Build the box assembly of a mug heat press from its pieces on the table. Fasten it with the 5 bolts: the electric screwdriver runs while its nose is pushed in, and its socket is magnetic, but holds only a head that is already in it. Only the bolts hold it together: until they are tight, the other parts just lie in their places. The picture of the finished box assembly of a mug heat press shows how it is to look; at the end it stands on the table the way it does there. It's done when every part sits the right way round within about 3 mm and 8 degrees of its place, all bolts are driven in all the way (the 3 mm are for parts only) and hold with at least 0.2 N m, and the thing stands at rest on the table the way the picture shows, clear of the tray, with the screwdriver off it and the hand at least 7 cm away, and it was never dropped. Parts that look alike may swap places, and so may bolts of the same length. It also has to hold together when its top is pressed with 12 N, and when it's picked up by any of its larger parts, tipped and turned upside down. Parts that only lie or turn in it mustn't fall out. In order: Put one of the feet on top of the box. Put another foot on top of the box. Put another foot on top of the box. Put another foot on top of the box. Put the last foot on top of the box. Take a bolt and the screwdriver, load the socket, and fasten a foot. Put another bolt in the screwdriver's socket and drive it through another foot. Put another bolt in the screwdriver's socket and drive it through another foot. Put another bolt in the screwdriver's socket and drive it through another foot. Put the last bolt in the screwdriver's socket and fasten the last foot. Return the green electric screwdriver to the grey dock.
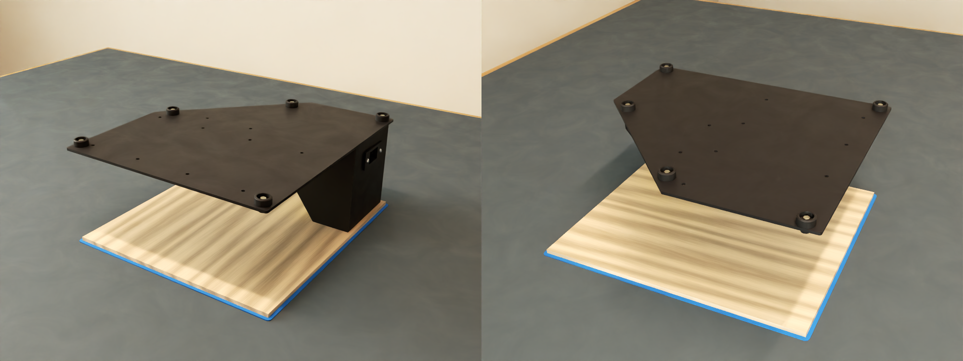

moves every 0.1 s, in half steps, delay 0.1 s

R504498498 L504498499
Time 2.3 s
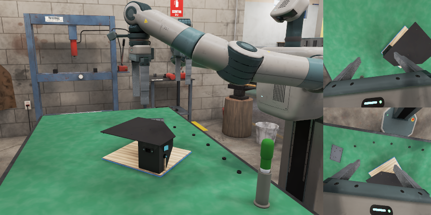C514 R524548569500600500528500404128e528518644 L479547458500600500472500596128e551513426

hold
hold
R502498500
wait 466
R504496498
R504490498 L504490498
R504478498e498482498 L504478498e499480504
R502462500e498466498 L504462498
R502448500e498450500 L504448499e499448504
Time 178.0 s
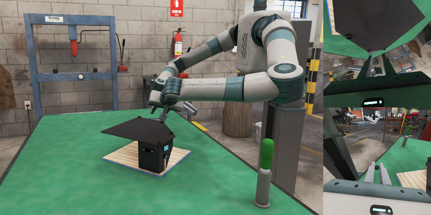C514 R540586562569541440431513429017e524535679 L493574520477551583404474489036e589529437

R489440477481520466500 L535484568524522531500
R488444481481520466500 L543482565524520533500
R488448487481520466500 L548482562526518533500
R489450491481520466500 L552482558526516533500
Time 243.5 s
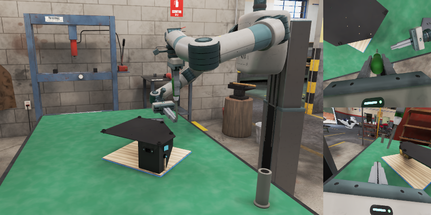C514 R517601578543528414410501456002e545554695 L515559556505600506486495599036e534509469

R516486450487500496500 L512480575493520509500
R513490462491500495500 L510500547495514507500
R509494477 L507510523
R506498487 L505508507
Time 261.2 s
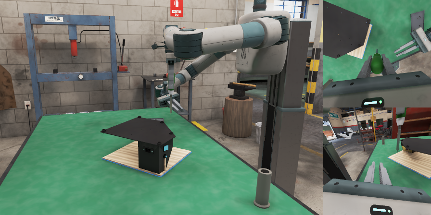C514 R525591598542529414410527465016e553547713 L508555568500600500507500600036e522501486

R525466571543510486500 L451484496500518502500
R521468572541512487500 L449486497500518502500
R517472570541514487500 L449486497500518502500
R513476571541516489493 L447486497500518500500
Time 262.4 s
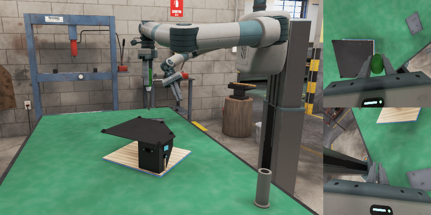C514 R525586635528577443418550527008e558511738 L480550567500600500539500592036e519495492

R461530539538526499500 L449496495500514502500
R460532537538528499500 L451500494500512502500
R458534534536528501500 L459506495500510502500
R456538534536530501500 L471514496500506500500
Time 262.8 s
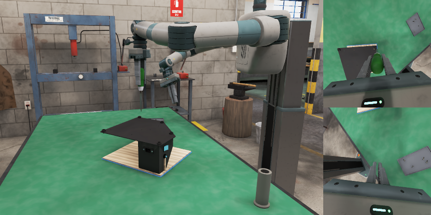C514 R518591642521588458425542551008e554508736 L470550566500600500547500588036e517494495

R454540532535530504500 L486516498
R452542532535532506500 L496514499
R450544533533532508500
R446548537533532508500
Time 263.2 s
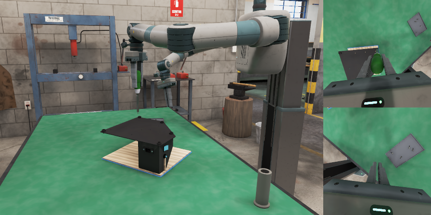C514 R511598647514595472434530569008e549508732 L467553566500600500548500588036e517495498

R445554539531532508500
R441560542532532510500
R445562539528528511500e465522460
R454560532524524511500
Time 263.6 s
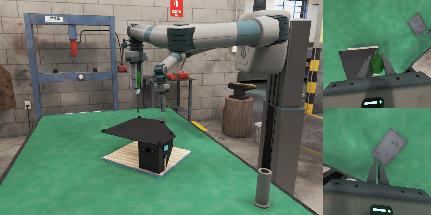C514 R499609656505599491451510587008e544510726 L467553566500600500548500588036e517495498

R469552522515516508500
R485540510509508505500 L504496498
R496524502
hold
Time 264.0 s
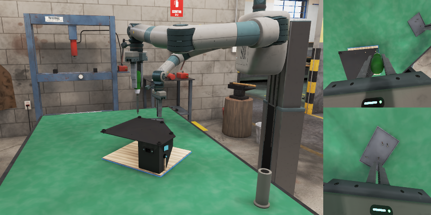C514 R494619659501600500459501591008e540514722 L467553566500600500548500588036e517496497

hold
hold
hold
hold
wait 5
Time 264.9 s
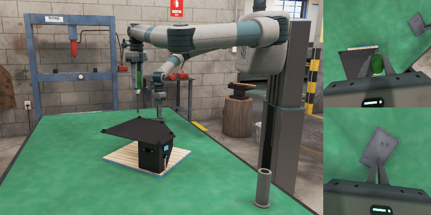C514 R493619659500600500459500591008e540515721 L467553566500600500548500588036e517496497

hold
hold
hold
hold
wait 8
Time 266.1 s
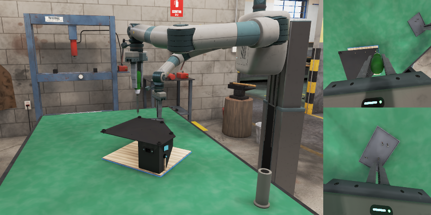C514 R493619659500600500459500591008e540515721 L467553566500600500548500588036e517496497

hold
hold
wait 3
R498502498
R494506497
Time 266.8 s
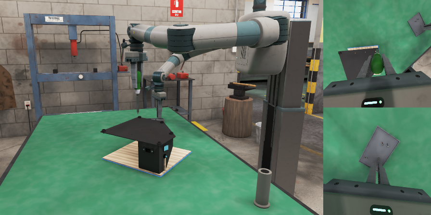C514 R493619659500600500459500591008e540515721 L467553566500600500548500588036e517496497

R489512495
R489514495
R494512497
R498510498
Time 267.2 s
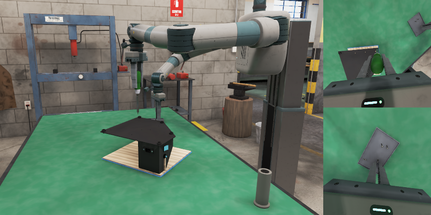C514 R492621659501600500459500591008e539516719 L467553566500600500548500588036e517496497

hold
R502504498
R502500498
R502500498500502502492
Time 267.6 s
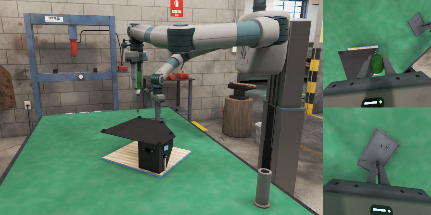C514 R491623659501600500459500591008e538517719 L467553566500600500548500588036e517496497

hold
hold
R502498500
hold
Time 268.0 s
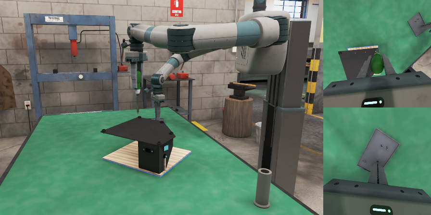C514 R491623659500600500460500592002e539517719 L467553566500600500548500588036e517496497

hold
hold
hold
hold
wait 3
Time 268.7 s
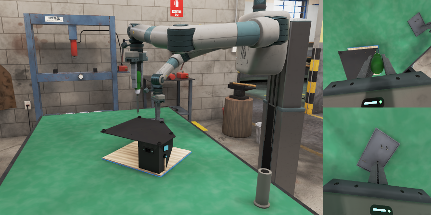C514 R491623659500600500460500591002e539517719 L467553566500600500548500588036e517496497

hold
hold
hold
hold
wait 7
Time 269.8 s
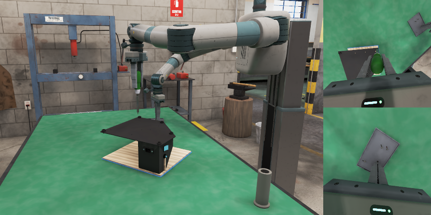C514 R491623659500600500460500591002e539517719 L467553566500600500548500588036e517496497

hold
hold
hold
hold
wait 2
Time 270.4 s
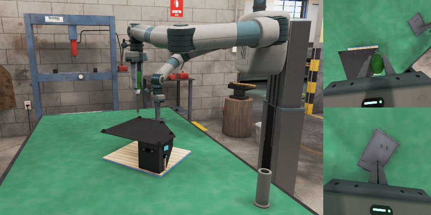C514 R491623659500600500460500591002e539517719 L467553566500600500548500588036e517496497

hold
hold
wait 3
L508498497
L513500494
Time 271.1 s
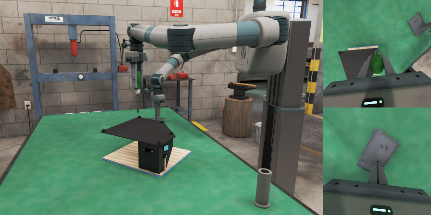C514 R491623659500600500460500591002e539517719 L467553566500600500548500588036e517496497

L515506492
L513508492
L509510495
L505508495
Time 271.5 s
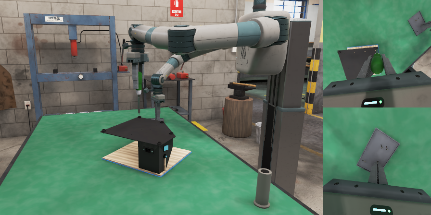C514 R491623659500600500460500591002e539517719 L469555565500600500548501588036e517497496

L504506498
L504504498
L504502499
hold
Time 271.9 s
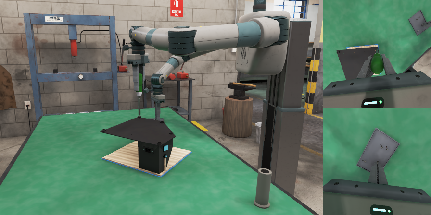C514 R491623659500600500460500591002e539517719 L469556565500600500548500588036e518498495

L504500499
hold
hold
hold
hold
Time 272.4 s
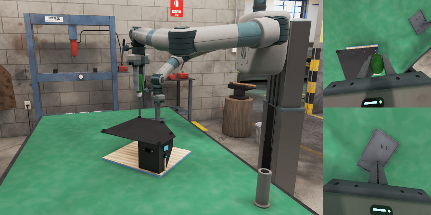C514 R491623659500600500460500591002e539517719 L469557565500600500548501588036e518498495

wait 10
L500494498
L500492498e499492504
hold
L502494500
hold
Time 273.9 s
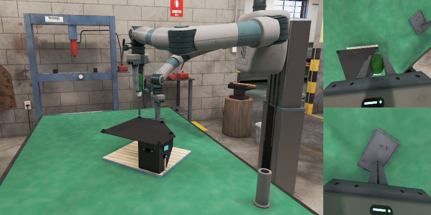C514 R491623659500600500460500591002e539517719 L469556565500600500548500588036e518497495

L504500498
L502500498
L502500498
L502500500
hold
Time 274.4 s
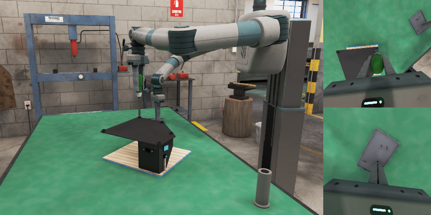C514 R491623659500600500460500591002e539517719 L469557565500600500548500588036e518497495

hold
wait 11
L504498498
hold
L504500498
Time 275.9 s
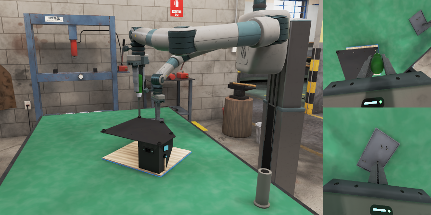C514 R491623659500600500460500591002e539517719 L469558565500600500548500588036e518498495

hold
L504500498
L504500499
hold
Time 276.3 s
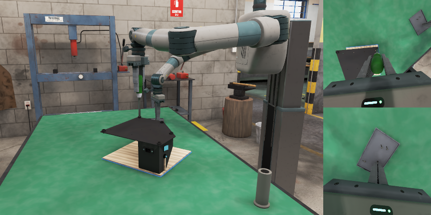C514 R491623659500600500460500591002e539517719 L469558565500600500548500588036e518498495

hold
L504498499
hold
hold
hold
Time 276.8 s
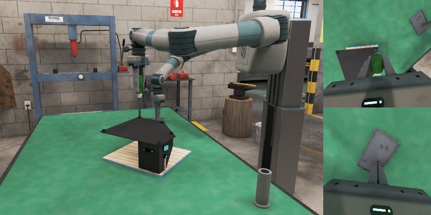C514 R491623659500600500460500591002e539517719 L469558565499600499548501588036e518498495

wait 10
L502498498
hold
hold
L502498498
hold
hold
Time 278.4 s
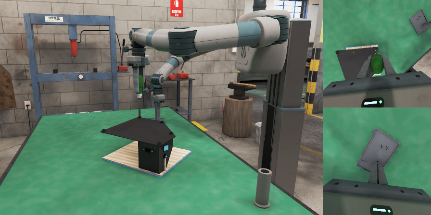C514 R491623659500600500460500591002e539517719 L469558565500600500548500588036e518498495

L502498498
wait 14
L502500500
L504502499
L504506499
L504508499
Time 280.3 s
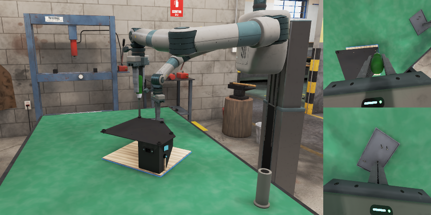C514 R491623659500600500460500591002e539517719 L469558565500600500548500588036e518498495

hold
L502506498
hold
hold
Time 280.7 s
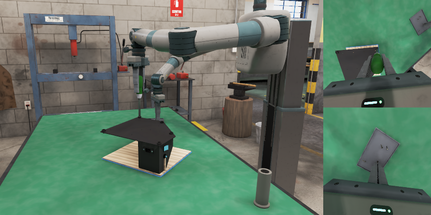C514 R491623659500600500460500591002e539517718 L469559565500600499548501588036e518499495

hold
hold
hold
hold
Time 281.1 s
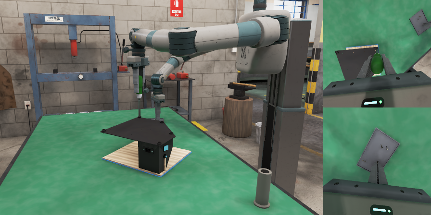C514 R491623659500600500460500591002e539517718 L469559565500600500548500588036e518499495

L504506498
hold
hold
hold
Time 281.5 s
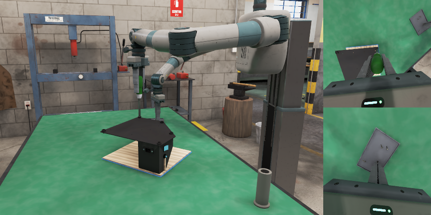C514 R491623659500600500460500591002e539517718 L469559565500600500548501588036e518499495

hold
hold
L502506500
hold
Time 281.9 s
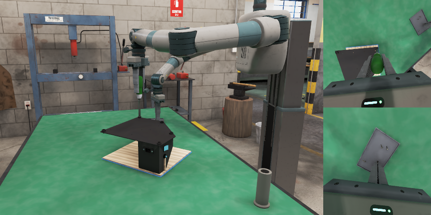C514 R491623659500600500460500591002e539517718 L469559565500600500548500588036e518499495

hold
hold
hold
L504506498
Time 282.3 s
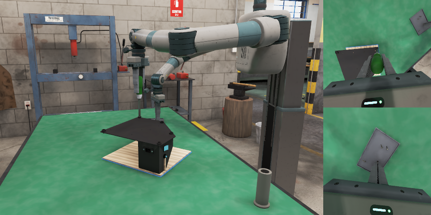C514 R491623659500600500460500591002e539517718 L469559565500600499548501588036e518499495

hold
hold
hold
hold
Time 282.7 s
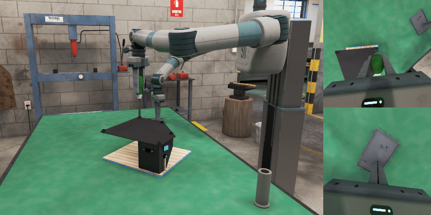C514 R491623659500600500460500591002e539517718 L469560565500600500548501588036e518499495

L502506500
hold
hold
hold
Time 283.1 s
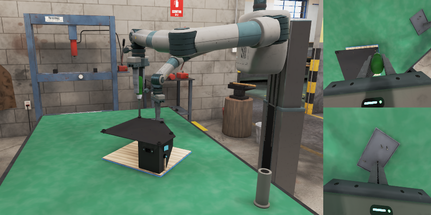C514 R491623659500600500460500591002e539517718 L469560565500600499548501588036e518499495

hold
L504506498
hold
hold
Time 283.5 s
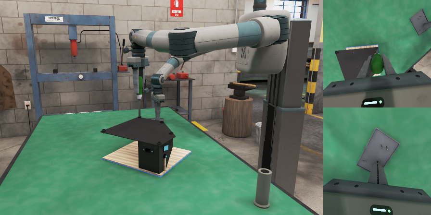C514 R491623659500600500460500591002e539517718 L469560565500600499548501588036e518499495

hold
hold
hold
hold
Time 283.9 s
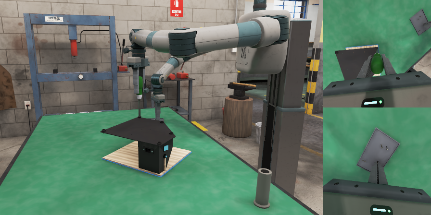C514 R491623659500600500460500591002e539517718 L469560565500600500548501588036e518499495

hold
hold
hold
hold
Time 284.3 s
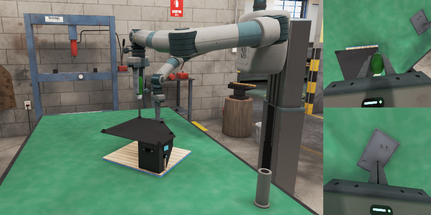C514 R491623659500600500460500591002e539517718 L469560565500600500548501588036e518499495

hold
hold
L504502498500502500500
L504500498
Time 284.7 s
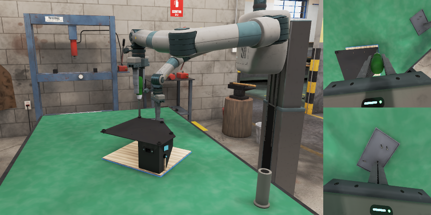C514 R491623659500600500460500591002e539517718 L469560565500600500548500588036e518499495

L504498498
L502496498
hold
hold
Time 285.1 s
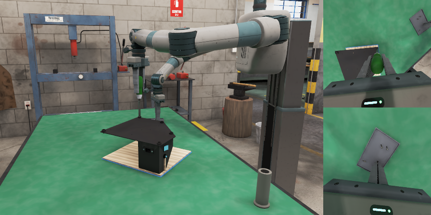C514 R491623659500600500460500591002e539517719 L469560565499600500548500587036e518499495

hold
L504498499
hold
hold
